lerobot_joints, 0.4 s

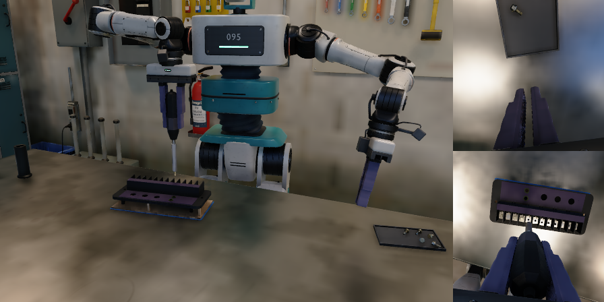R joints 103 29 -99 100 -79 85 69, 448 -100 242, 0 0 -100, 1 -100 0, 33. L joints 46 66 -53 84 -98 74 107, 490 425 82, 14 -16 -98, 99 10 12, 9. Torso joints 396. Base. Camera 1460 332 495, -92 -25 -29, -26 97 0
{"right_j1.pos": 103.4, "right_j2.pos": 29.0, "right_j3.pos": -99.5, "right_j4.pos": 99.9, "right_j5.pos": -79.1, "right_j6.pos": 85.2, "right_j7.pos": 68.9, "right_grip.pos": 26, "left_j1.pos": 46.3, "left_j2.pos": 65.9, "left_j3.pos": -53.2, "left_j4.pos": 84.0, "left_j5.pos": -98.1, "left_j6.pos": 74.1, "left_j7.pos": 107.1, "left_grip.pos": 7, "t1.pos": 395.7, "forward.pos": 0.0, "left.pos": 0.0, "turn_left.pos": 0.0}

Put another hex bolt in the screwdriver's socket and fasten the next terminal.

{"right_j1.pos": 103.5, "right_j2.pos": 29.0, "right_j3.pos": -99.4, "right_j4.pos": 100.0, "right_j5.pos": -79.0, "right_j6.pos": 85.3, "right_j7.pos": 68.9, "right_grip.pos": 0, "left_j1.pos": 51.3, "left_j2.pos": 60.7, "left_j3.pos": -54.3, "left_j4.pos": 69.3, "left_j5.pos": -103.9, "left_j6.pos": 81.4, "left_j7.pos": 128.6, "left_grip.pos": 8, "t1.pos": 395.8, "forward.pos": 0.0, "left.pos": -0.1, "turn_left.pos": 0.0}
